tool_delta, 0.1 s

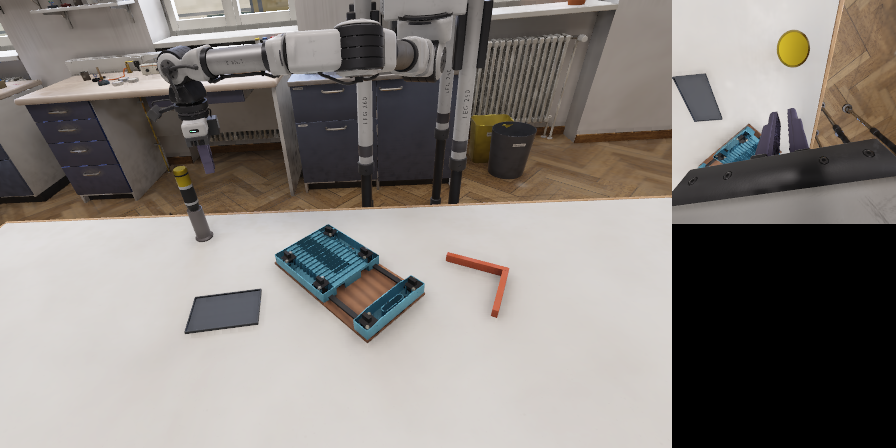R -332 360 770, -2 100 -1, -23 0 97, 12. Base. Camera 573, -5 58 81, 100 8 0

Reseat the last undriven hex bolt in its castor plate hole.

R452484516500499489500 B500500500
